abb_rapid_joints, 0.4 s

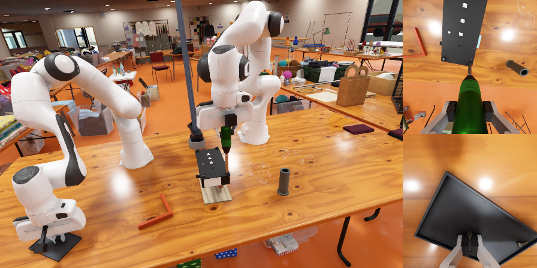R joints -66 39 32 126 -45 28 -177, 520 -620 16, -1 0 -100, -2 -100 0, 2. L joints 9 6 30 116 -3 60 45, 512 14 310, 0 0 -100, -9 100 0, 35. Camera 1190 -217 651, -88 19 -43, 24 97 -7
T_ROB_R: MoveAbsJ [-65.9,38.7,31.9,125.6,-45.3,27.9,-176.9], vmax, fine, tool0;
T_ROB_R: g_MoveTo 1.6;
T_ROB_L: MoveAbsJ [8.5,5.6,29.6,115.7,-3.2,59.6,44.8], vmax, fine, tool0;
T_ROB_L: g_MoveTo 35.4;

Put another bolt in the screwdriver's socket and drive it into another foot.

T_ROB_R: g_MoveTo 0.0;
T_ROB_L: MoveAbsJ [8.5,5.8,29.6,116.4,-3.2,58.6,44.9], vmax, fine, tool0;
T_ROB_L: g_MoveTo 25.4;
